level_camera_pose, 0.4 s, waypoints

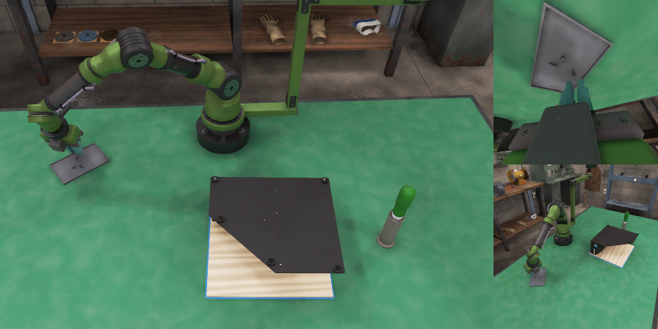R -484 969 935, 7 94 35, -98 0 20, 11. Camera 1005, 2 74 67, 100 -3 0
R379742484507594535402500520011

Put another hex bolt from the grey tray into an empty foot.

R379747483
